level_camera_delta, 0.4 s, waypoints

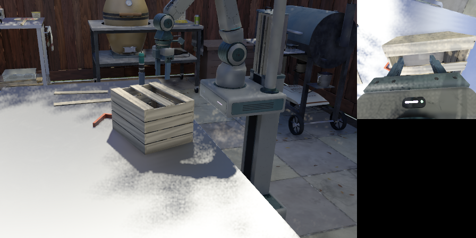R -62 408 1527, -1 100 -3, 55 -1 -83, 70. Base. Camera 662, 1 37 93, 100 -2 0

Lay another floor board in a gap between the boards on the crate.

R389513598496508506500 B500500500
